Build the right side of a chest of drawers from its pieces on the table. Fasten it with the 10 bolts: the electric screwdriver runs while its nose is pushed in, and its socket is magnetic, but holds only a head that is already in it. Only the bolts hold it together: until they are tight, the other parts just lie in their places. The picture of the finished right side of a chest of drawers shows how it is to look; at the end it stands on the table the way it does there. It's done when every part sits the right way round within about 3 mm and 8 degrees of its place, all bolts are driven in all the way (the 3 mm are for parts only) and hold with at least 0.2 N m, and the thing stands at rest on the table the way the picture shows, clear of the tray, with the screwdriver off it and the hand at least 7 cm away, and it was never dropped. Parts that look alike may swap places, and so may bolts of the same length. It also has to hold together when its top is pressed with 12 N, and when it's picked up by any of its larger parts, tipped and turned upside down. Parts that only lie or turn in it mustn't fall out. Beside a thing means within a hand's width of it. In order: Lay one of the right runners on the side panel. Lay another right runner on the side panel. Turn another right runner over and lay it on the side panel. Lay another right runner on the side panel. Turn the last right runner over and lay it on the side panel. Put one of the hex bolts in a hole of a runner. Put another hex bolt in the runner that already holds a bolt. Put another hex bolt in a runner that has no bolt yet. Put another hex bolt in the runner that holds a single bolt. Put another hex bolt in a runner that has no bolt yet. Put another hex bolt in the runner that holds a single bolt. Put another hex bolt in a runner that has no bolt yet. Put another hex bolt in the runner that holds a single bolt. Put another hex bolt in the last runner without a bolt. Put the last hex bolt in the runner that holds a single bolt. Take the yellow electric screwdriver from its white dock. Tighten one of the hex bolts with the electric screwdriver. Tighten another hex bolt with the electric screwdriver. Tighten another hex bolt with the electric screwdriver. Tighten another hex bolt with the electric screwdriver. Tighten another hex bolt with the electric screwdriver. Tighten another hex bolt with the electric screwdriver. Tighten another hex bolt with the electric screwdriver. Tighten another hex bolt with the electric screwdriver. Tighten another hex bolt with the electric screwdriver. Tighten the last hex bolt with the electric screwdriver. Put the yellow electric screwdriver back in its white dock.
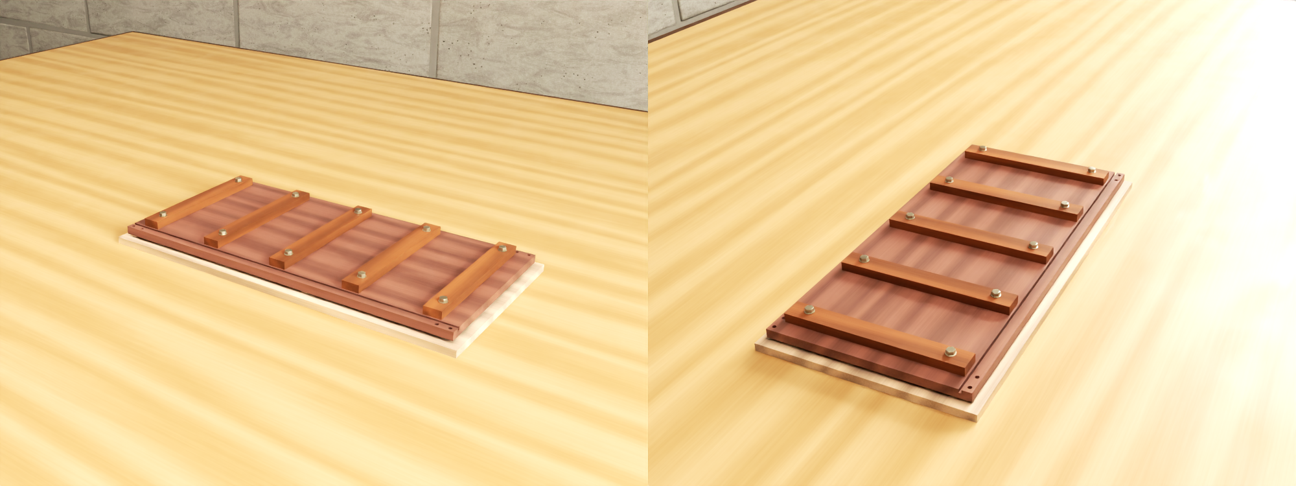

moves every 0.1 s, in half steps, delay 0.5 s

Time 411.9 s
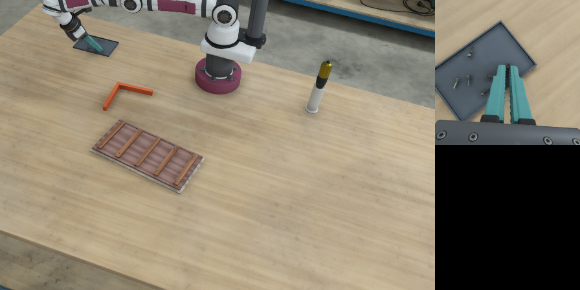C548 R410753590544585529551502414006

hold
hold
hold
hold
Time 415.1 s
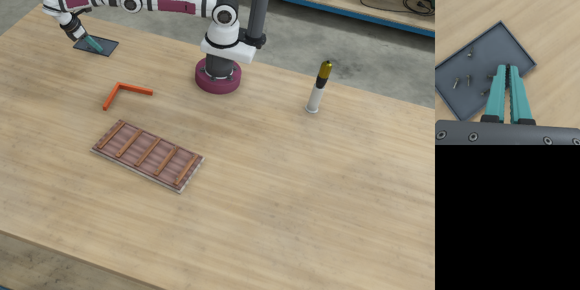C548 R410753590544585529551502414006

R506464484496506511500
R515458454493510518500
R527462422488514523500
R537468402487518525500
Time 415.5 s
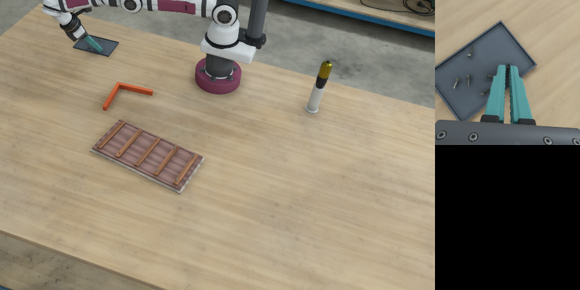C548 R410752590544585528551502414006

R541474396488518527500
R540478399488518527500
R540478399488518527500
R540480394490518526500
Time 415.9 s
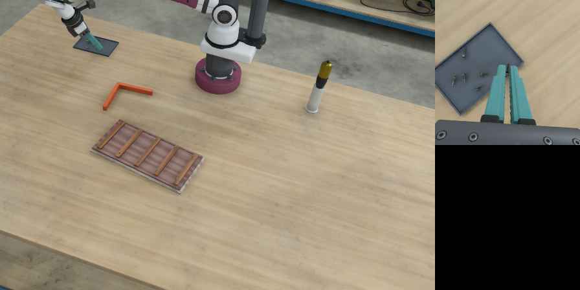C548 R412745581535591522545505411006

R540482392493518527500
R540486394493518527500
R541488396493518527500
R541488396493518527500
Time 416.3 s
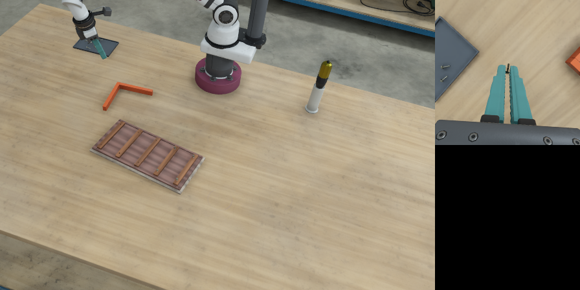C548 R420740560517598513533507406006

R541488396495518528500
R539490395497518528500
R538492393497518528500
R536496394497516528500
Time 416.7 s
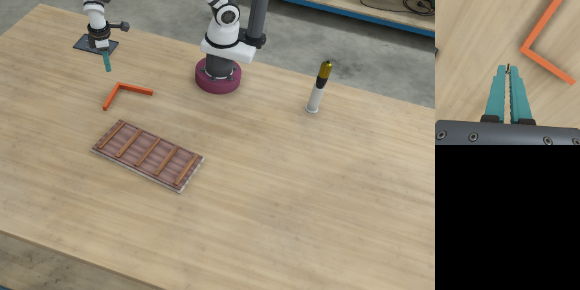C548 R428737539497600508519509402006

R536498394499516527500
R539498395500518529500
R541498396501518528500
R541504401501516528500
